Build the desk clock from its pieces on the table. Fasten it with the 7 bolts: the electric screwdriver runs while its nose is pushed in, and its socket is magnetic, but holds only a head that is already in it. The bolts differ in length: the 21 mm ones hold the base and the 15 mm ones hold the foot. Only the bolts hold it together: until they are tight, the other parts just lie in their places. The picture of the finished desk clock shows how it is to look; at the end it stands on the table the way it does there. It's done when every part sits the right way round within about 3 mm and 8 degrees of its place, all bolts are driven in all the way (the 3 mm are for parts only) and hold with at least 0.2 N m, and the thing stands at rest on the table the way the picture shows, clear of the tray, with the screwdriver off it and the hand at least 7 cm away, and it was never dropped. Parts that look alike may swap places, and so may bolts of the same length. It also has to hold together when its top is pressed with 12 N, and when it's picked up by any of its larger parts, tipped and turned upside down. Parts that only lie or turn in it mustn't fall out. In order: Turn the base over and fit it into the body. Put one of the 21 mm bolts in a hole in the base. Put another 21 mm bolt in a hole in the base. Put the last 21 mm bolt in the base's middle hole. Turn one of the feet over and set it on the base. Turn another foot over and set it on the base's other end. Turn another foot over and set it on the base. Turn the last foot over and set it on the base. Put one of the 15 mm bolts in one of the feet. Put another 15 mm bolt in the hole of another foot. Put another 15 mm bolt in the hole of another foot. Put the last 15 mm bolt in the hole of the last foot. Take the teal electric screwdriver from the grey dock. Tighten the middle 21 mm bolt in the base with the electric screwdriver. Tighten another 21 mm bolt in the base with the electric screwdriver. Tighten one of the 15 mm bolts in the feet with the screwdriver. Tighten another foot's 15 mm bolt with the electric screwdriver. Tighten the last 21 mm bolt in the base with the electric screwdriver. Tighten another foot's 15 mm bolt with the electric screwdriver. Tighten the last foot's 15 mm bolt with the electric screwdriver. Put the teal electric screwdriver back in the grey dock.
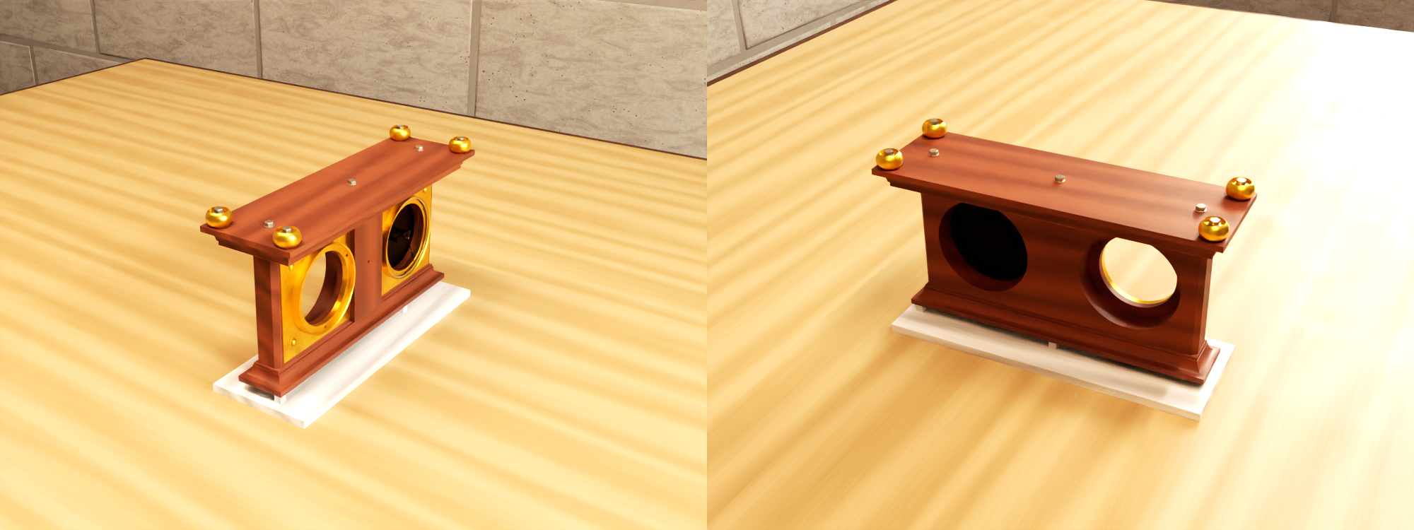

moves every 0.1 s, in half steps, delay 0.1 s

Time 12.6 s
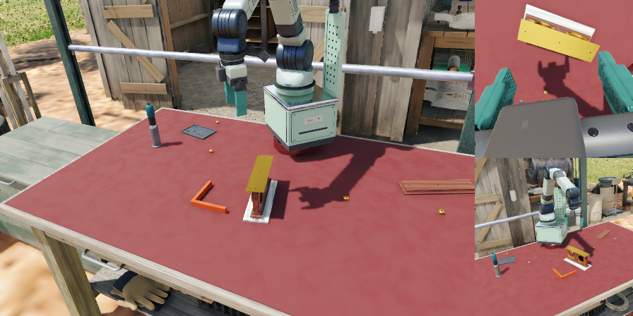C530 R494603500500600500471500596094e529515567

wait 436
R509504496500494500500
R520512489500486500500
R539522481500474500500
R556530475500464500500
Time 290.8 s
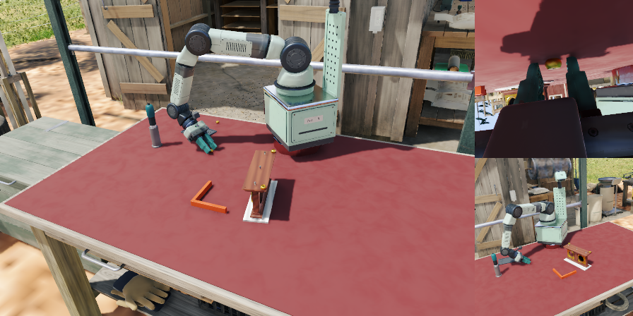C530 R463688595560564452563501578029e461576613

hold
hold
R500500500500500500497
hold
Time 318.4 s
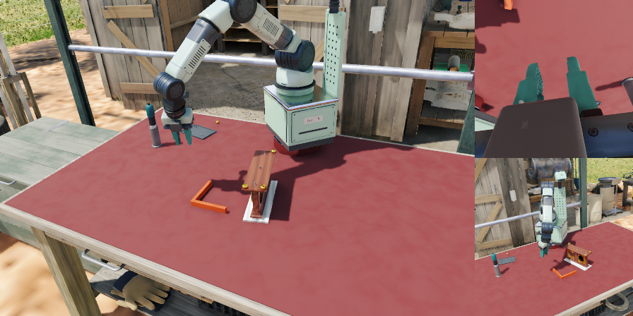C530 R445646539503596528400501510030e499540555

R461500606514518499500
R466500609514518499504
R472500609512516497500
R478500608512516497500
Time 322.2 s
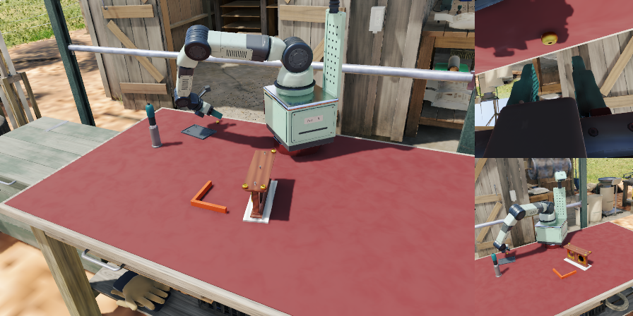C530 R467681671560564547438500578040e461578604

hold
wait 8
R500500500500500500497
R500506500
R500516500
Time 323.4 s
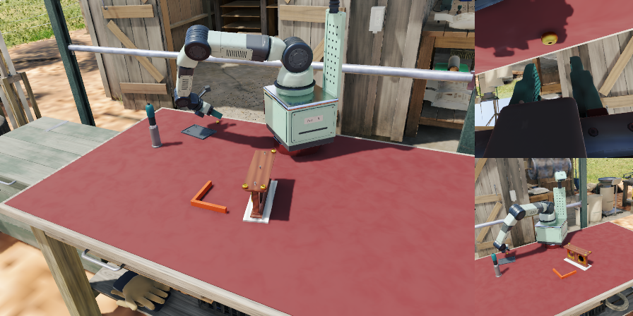C530 R467681671560564547438500578036e461578604

R500524500500500500497
R500530500
R500526500500500500497
R500518500
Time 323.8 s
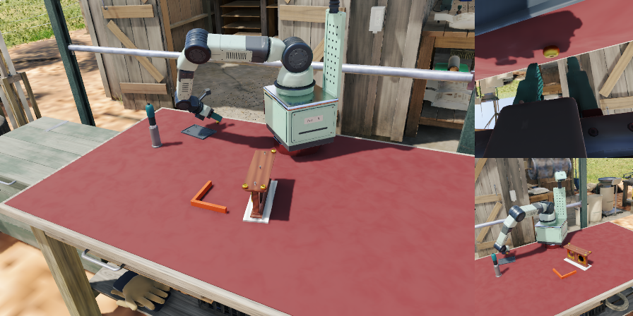C530 R467685671560564547438500578030e460582604

R498510500500500500497
hold
hold
hold
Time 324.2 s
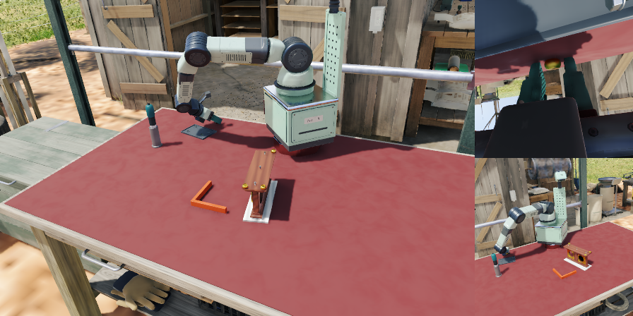C530 R467688671561564547438500578024e460584605

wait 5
R500500500500498500497
hold
R500500500500500500500
R500500500500500500497
hold
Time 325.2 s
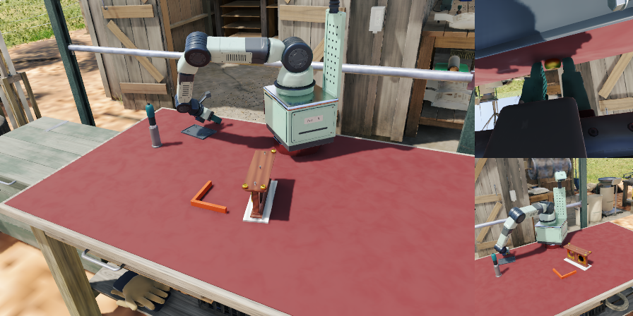C530 R467688671560564548438500578021e460584604

R500500500500500500497
hold
hold
R500500500500500500496
R500500500500500500509
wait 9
R500500500499500502500
R500500500494500508500
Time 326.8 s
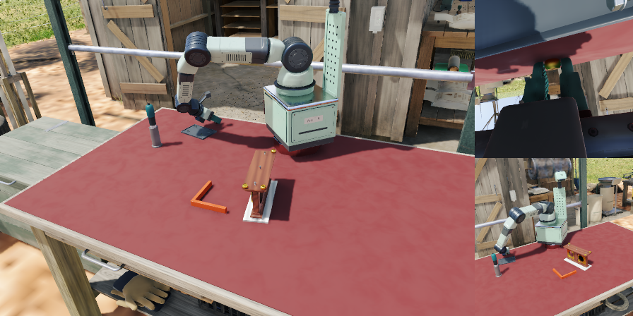C530 R466688671560564548438500578017e460584604

R502498501489500515500
R503498503481500525500
R505498503473500533500
R505500503468500538500
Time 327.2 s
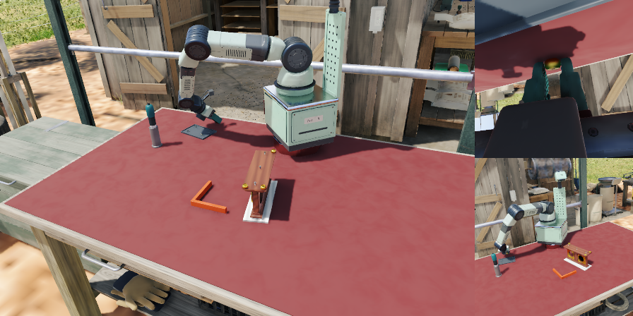C530 R467688671553574542437500578017e461576609

R503502503466500541500
R503502503464502541500
R502502501464500541500
R502504501468500540500
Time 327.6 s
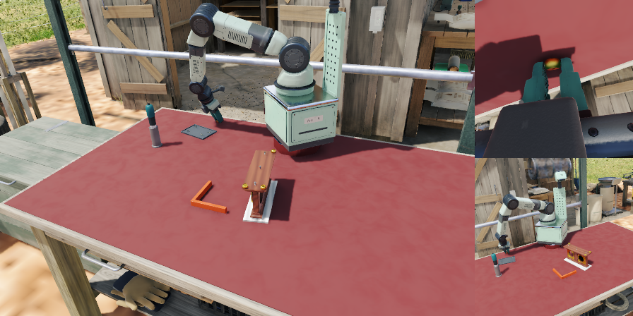C530 R468688672529593522437501578017e469560629

R503504503471500535500
R505502505478500528500
R508502506486500518500
R510504506494500508500
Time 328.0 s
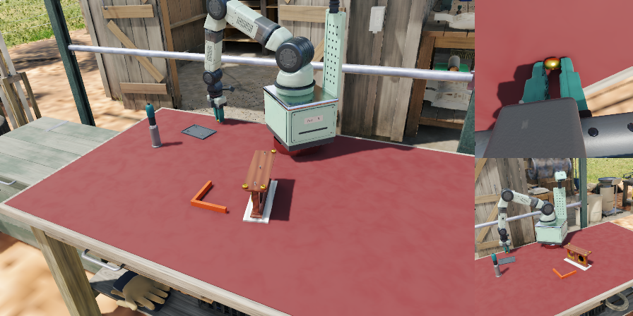C530 R468689672504600503437500578017e485552654

R508504508
R510504508
R510504508
R512504507
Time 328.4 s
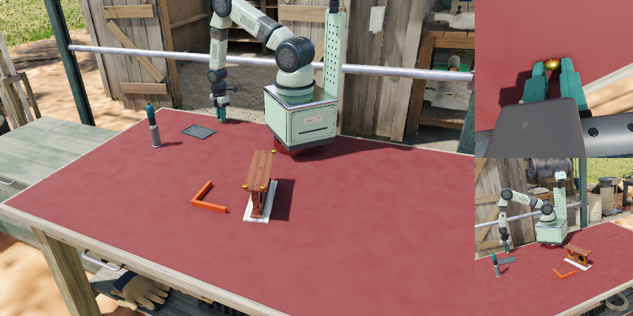C530 R470689674500600500437500578017e490552660

R510506508
R510506508
R508504506
R507502504
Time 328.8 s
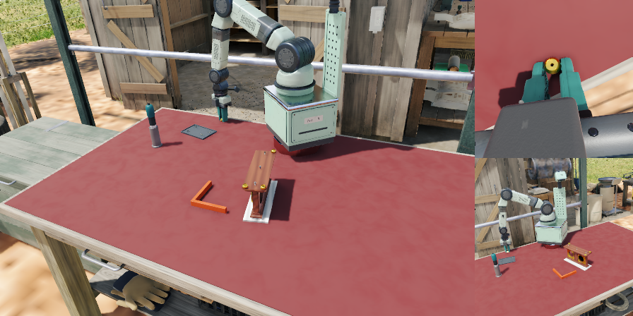C530 R472690675500600500437500578017e491553661

hold
hold
hold
hold
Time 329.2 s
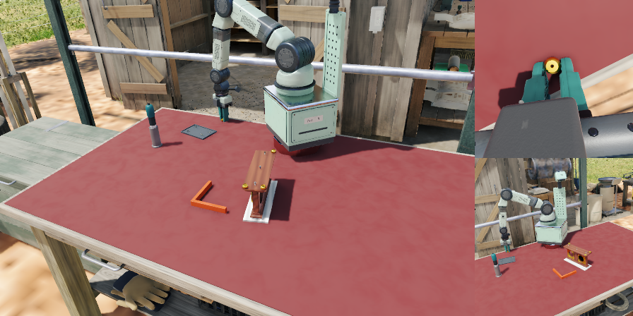C530 R473690676500600500437500578017e491553662

hold
R500500500500500500514
R500500500500500500508
hold
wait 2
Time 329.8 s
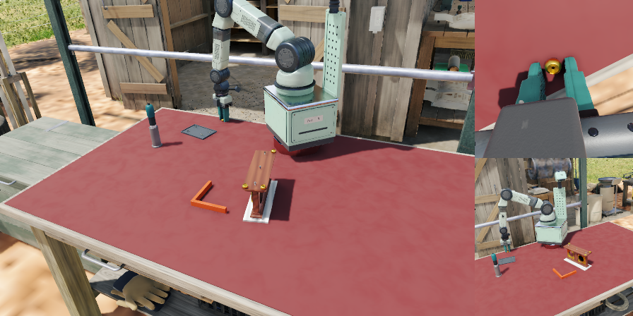C530 R473690676501600500437500578025e491553662

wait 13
R500500500500500500497
hold
hold
R500500500500500500497
hold
R500500500500500500497
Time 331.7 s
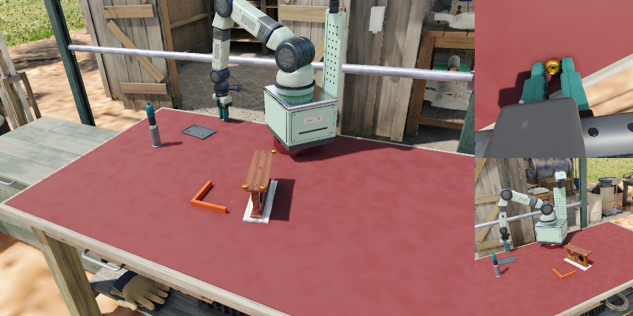C530 R473690676501600500437500578019e491553662

hold
R500500500500500500497
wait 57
R500496500
R500492500
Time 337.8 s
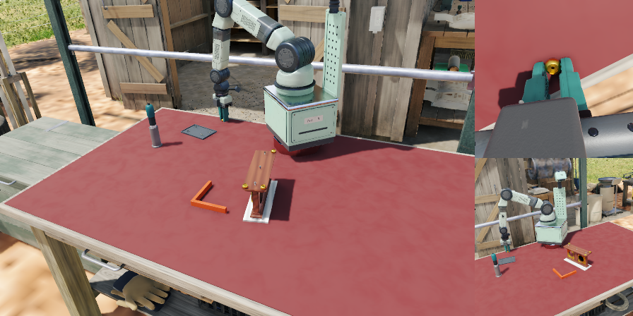C530 R473690676501600500437500578017e491553662

R500482498
R497474495
R489458486500498500500
R482444477498494500500
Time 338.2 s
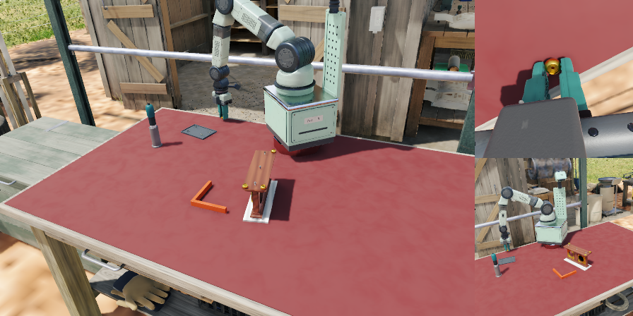C530 R473686675501600500437500578017e492550661

R475428463500492500500
R472420449500490500500
R468414442500490500500
R469412439500488500500e521436431
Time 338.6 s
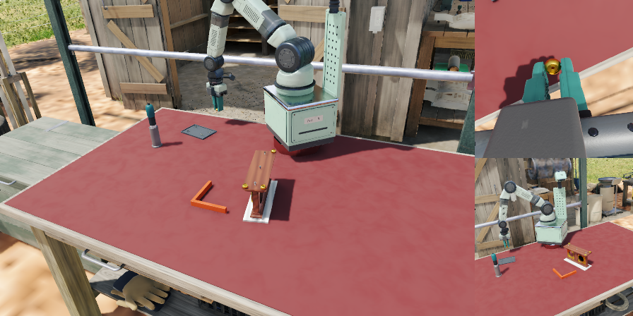C530 R467670667500600500432500574017e495538651

R471414437500488498500
R470416433498488499500
R473432426498488500500
R472446416500484500500
